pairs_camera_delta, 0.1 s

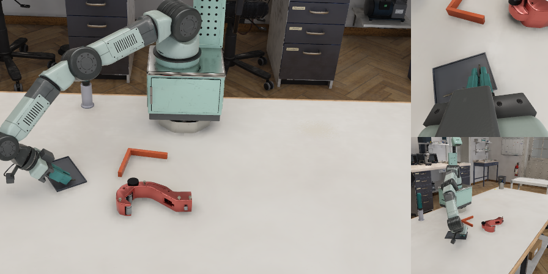R -425 123 1694, 60 44 67, 44 52 -73, 8. Camera 1091, 5 -83 -56

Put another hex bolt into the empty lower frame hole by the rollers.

position x=+0 y=-4 z=-2 grip=-3
